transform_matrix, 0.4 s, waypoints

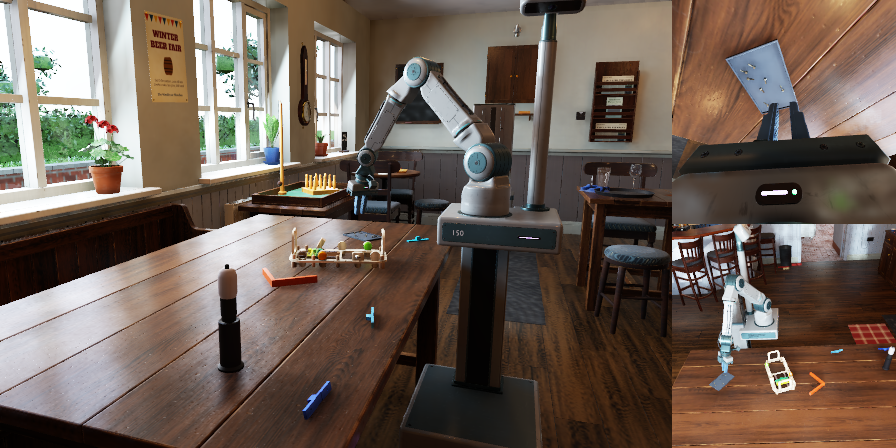R -169 -480 113, -20 -19 -96, 69 -72 0, 15. Base. Camera 1695 92 444, -92 -33 -19, -34 94 0
matrix: 0.695 0.691 -0.198 -0.169 0.663 -0.723 -0.192 -0.480 -0.276 0.002 -0.961 0.113; gripper: 0.015
base: 0.000 0.000 0.000

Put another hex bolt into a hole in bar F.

matrix: 0.434 0.887 -0.156 -0.228 0.835 -0.461 -0.301 -0.480 -0.339 0.000 -0.941 0.065
